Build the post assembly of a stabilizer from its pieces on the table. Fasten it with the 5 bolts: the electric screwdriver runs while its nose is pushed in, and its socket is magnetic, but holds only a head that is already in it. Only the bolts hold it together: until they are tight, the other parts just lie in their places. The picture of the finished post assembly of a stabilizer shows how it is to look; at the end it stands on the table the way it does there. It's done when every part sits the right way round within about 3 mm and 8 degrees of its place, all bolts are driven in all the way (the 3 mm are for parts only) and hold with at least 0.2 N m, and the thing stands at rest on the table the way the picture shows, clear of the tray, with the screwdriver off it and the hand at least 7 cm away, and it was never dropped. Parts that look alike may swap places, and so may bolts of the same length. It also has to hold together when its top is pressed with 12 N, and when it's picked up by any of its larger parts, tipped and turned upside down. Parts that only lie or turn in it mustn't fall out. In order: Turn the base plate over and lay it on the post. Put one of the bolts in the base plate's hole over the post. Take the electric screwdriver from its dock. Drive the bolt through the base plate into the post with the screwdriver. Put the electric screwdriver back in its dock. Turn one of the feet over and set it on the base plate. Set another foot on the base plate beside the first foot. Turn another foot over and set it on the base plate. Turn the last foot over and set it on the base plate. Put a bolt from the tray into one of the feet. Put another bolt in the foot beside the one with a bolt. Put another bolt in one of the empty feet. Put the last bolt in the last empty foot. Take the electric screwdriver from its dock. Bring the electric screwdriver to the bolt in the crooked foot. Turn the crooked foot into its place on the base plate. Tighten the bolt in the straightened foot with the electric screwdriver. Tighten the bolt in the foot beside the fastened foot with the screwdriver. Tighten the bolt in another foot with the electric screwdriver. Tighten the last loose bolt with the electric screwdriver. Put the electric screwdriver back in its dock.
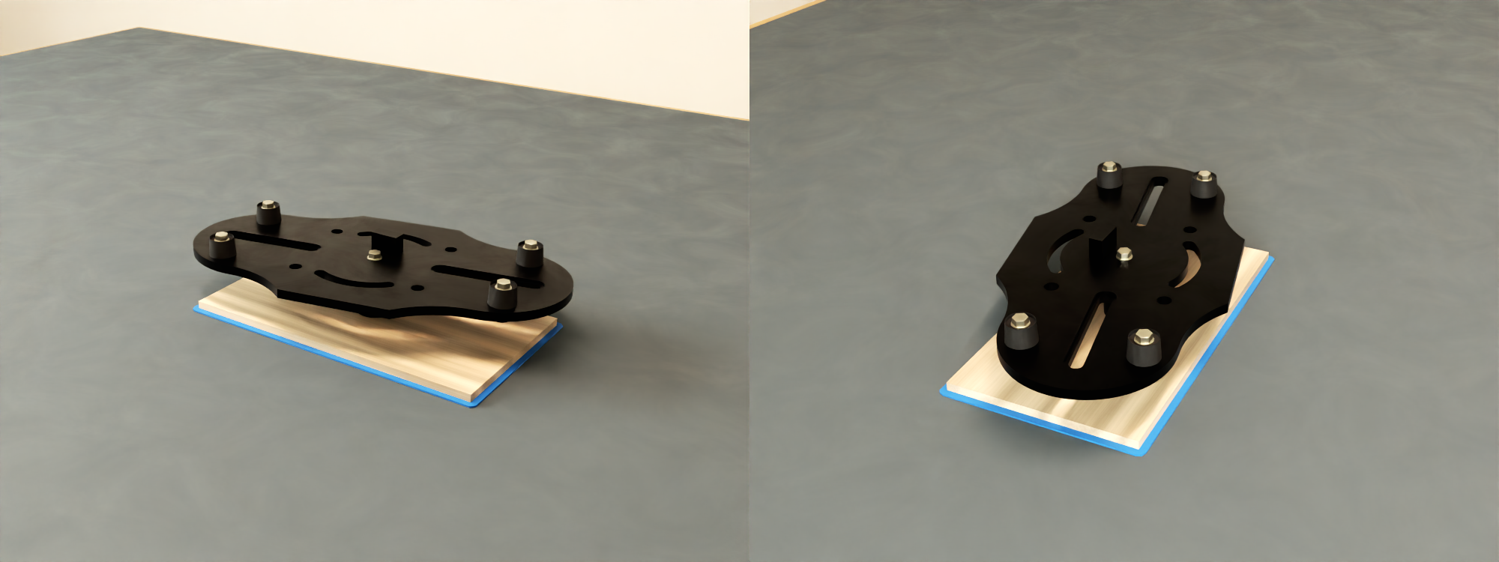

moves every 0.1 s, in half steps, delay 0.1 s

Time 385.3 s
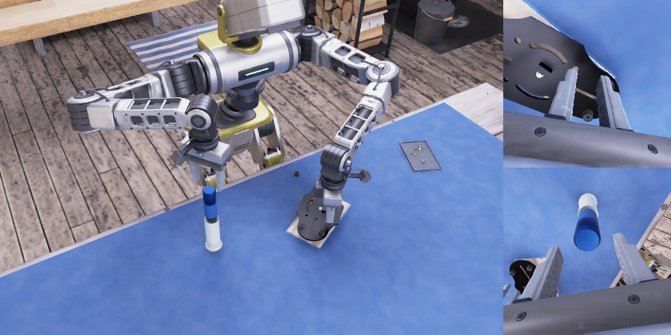C543 R472711466501600500411501545058e403668483 L554753477504600499477500403024e591678536

L517496527497556496500
L518498526499556497500
L520498527499556497500
L519498528497556496500e528488529
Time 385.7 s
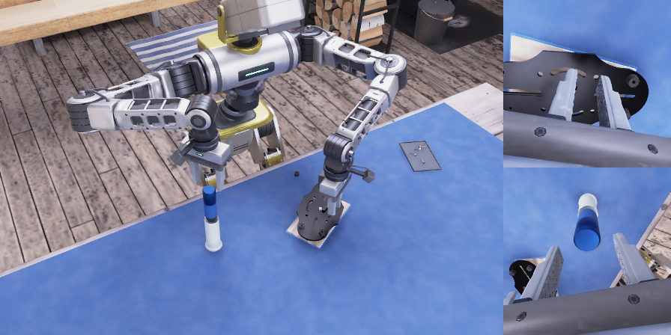C543 R472711466501600500411501545058e403668483 L558752482505600495439499421024e597677542

L519498531496556495500
L520498534496556495500
L521502537496556495500
L519502540493556496500
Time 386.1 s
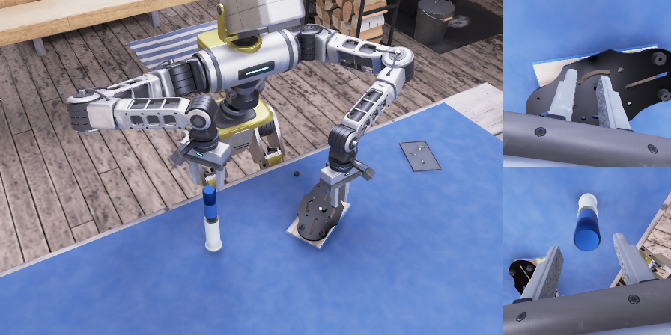C543 R472711466501600500411501545058e402668483 L562751489505599489412500452024e604675550

L517502544490556497504e536494556
L518502551489556499500
L519504558488554498500
L521506566485554499500
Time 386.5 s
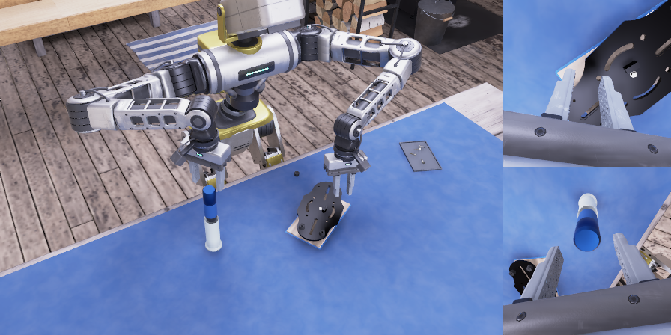C543 R472711466501600500411501545058e402668483 L566752499501598480400499492028e612675564

L523510571483554502500e537508607
L525512580481552506500
L525514589480550507500
L523518597477544508500
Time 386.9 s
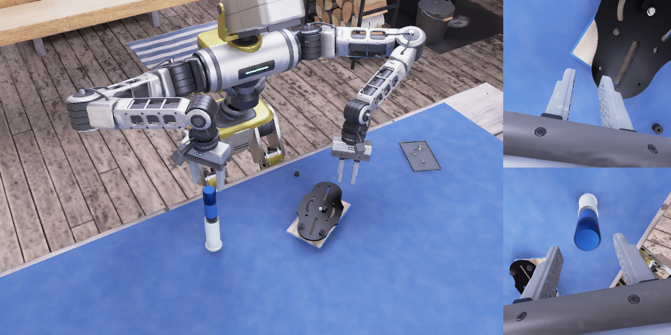C543 R472711466501600500411501545058e402667483 L571754515489594468405499531028e619679591

L520516597476540510505
L516518595477534513500
L516518591479532514500
L519520586481530515500
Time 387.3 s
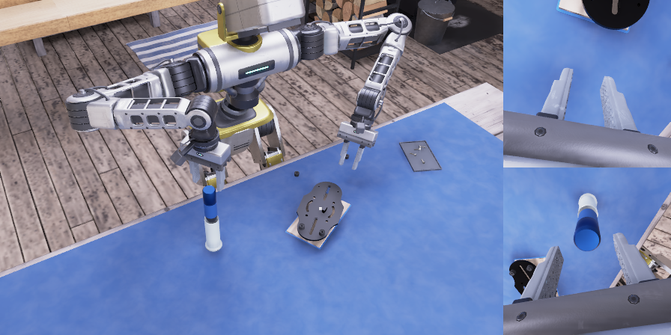C543 R472711466501600500411501545058e402667483 L574757536471586458417500556033e612685626

L520520581483528514500
L515522577483528514500e455496566
L513522568483526514503
L510522549488520509500e487490516
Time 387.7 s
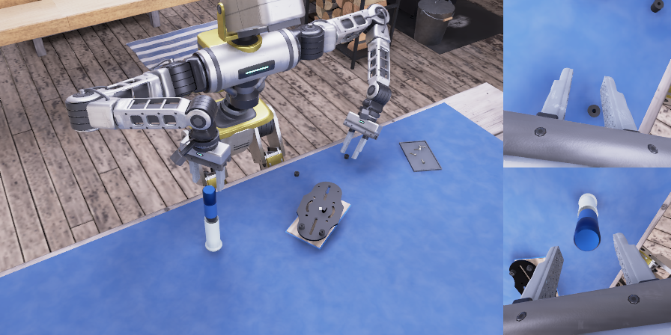C543 R472711466501600500411501545058e402667483 L578762553454577455429500571033e601685642

L504522525495512504496
L501518510499504502500
hold
hold
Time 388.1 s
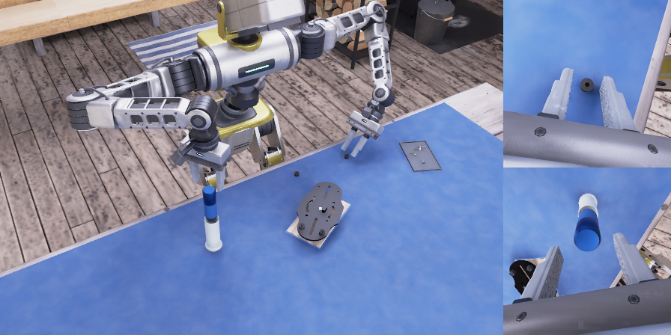C543 R472711466501600500411501545058e402667483 L579766558449573455434500575032e601685642

hold
hold
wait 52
L500502500500500500495
L500508500
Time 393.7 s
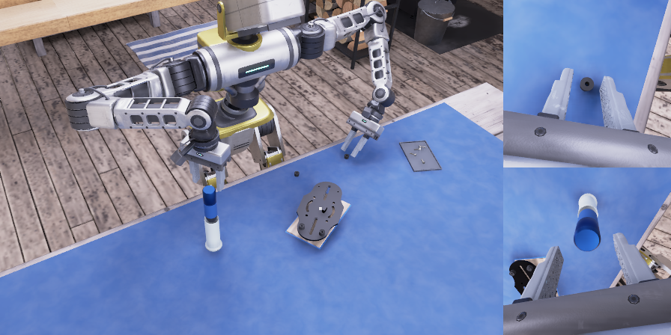C543 R472711466501600500411501545058e402667483 L579766558449573455434500575032e602685642

L499516502e511494488
Re503506499 L499518502
L499514502e509496487
Re501504498 L500510500
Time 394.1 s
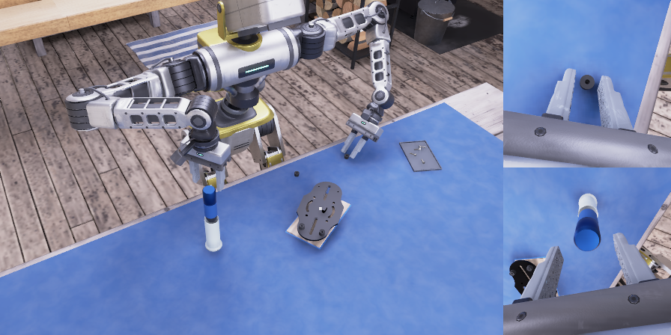C543 R472711466500600500411501545058e402667483 L579769558449573455434500575027e603684640

L502508501500500500503e509492487
hold
L500504500500500500496
hold
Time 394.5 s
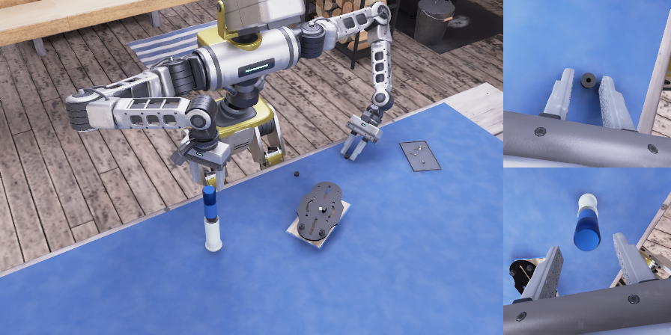C543 R472711466501600500411501545058e402667483 L579770559448573455434500576028e604683638

L501502498501500498474
hold
hold
hold
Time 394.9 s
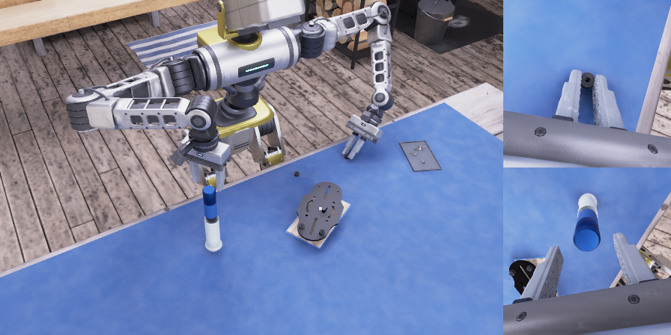C543 R472711466501600500411501545058e402667483 L579770559449573455435500576015e604683638

hold
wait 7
L500500500506500494500
L497492501514500483500
L497488501524500472500
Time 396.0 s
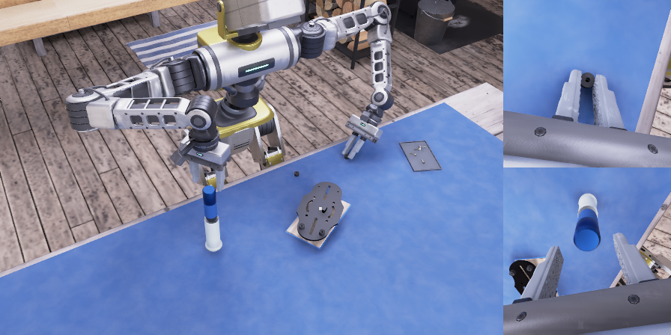C543 R472711466501600500411501545058e402667483 L579769559453578459435500576015e604683639

L497490501531500464500
L498496499535500460500
L501498498536500458500
L504500497537500457500
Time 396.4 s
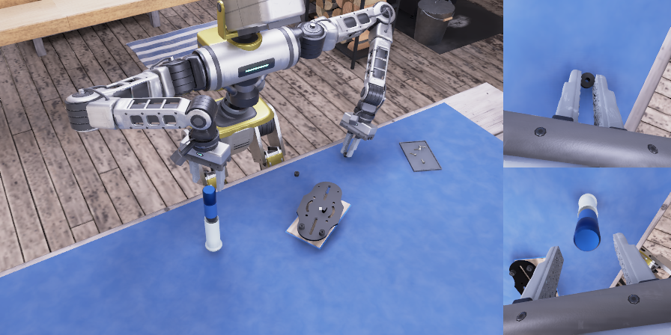C543 R472711466501600500411501545058e402667483 L578768559476595481435499576015e609683631

L504500497536498456500
L503500499536498456500
L503498499536498458500
L500498500536500458500
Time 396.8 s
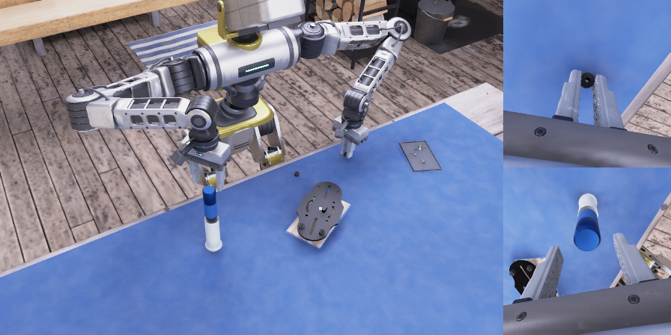C543 R472711466501600500411501545058e402667483 L579768558508599507435500576015e618688607

L499500502536500458500
L501500503536500458500e489526353
L502500501536500458500
L501500498532500463500
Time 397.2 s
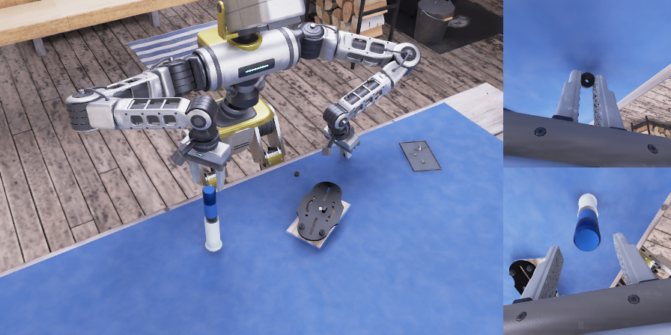C543 R472711466500600500411501545058e402667483 L579768559537587532435500576015e616694577

L500504500525500470500e466522416
L499508502518500480500
L500512500511500488515
L500512500506500494508
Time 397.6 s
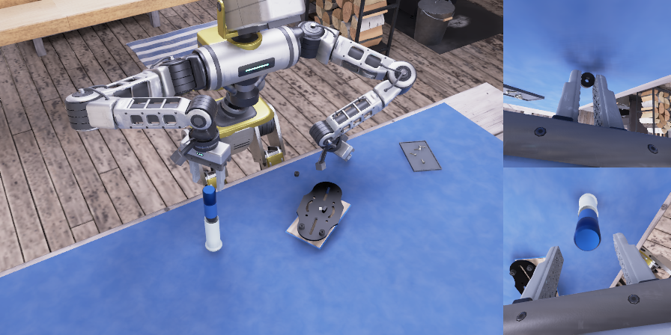C543 R472711466501600500411501545058e402667483 L579769559550575544435499576027e610698563

hold
L502492501499500502500e504484497
L504478505495500504500e511462501
L504478505488500514500
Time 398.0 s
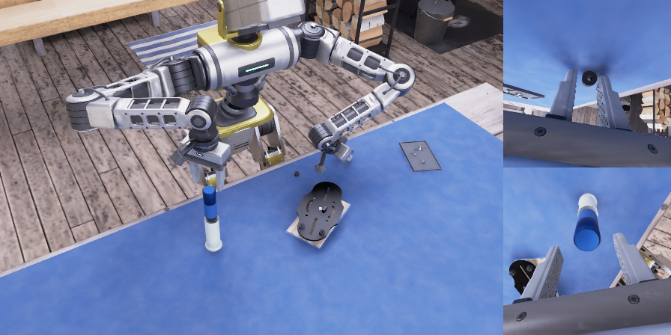C543 R472711466501600500411501545058e402667483 L579768559550575543435500576023e611695563

L503488504478500529503
L501494503468500537500e538462605
Re501498498 L499496502465500540500
L499498502465500540500e519474645
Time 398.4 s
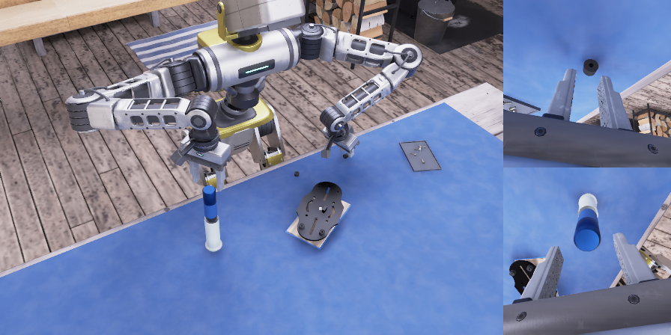C543 R472711466500600500411501545058e402668483 L579766559530592526435500576026e618687583

L500500500466500541500
L500502500465500543500
L501498498464500542505
L500500500464500542500
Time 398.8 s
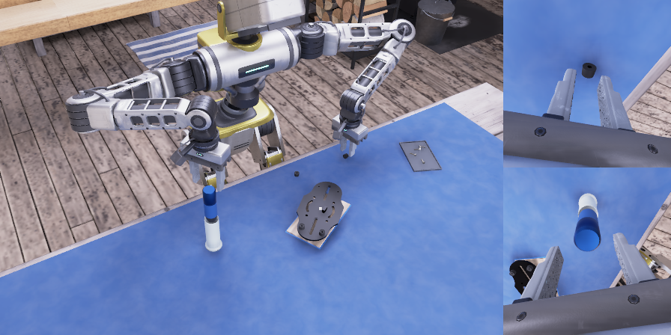C543 R472711466501600500411501545058e402668483 L579766559500600501435499576031e616684616

L500500500465500540497
L500502500465500540500
L500504500464500542500
L500502500467500539500
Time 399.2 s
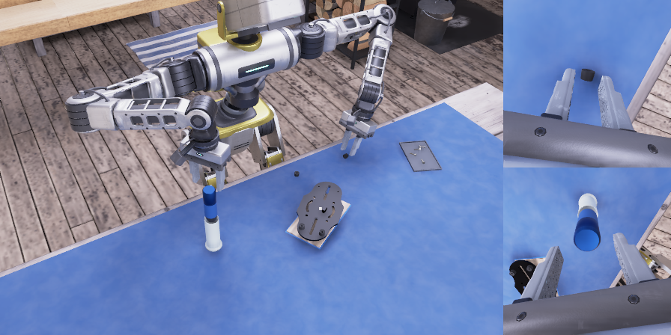C543 R472711466501600500411501545058e402668483 L579766559470592475435499576028e605683637

L501500498471500532500
L501500498478500524500
L500502500485500515500e498494504
L498500499491500509500
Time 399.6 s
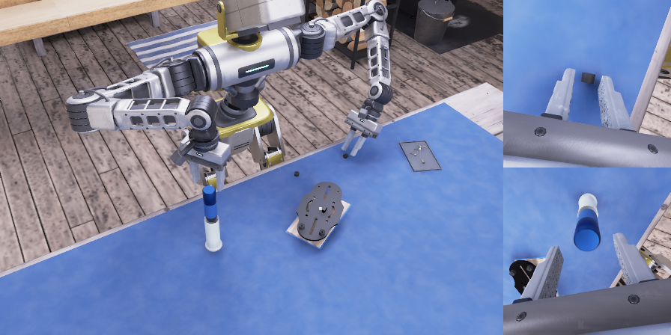C543 R472711466501600500411501545058e402668483 L580766559455580460434500575028e602683641

hold
hold
L500500500
hold
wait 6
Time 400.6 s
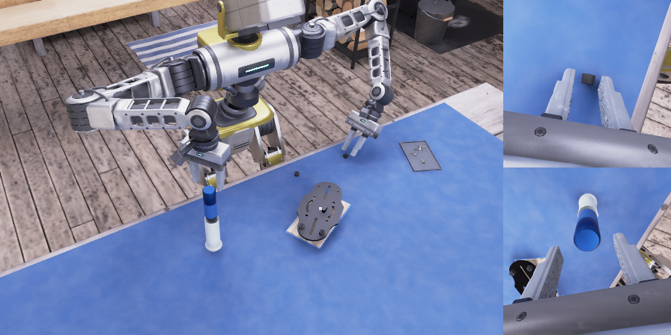C543 R472711466501600500411501545058e402667483 L580766559454579459434501575028e602682641

L500502500500500500497
L499508502500500500507
L497514505
L498516504e508494489
L499514502
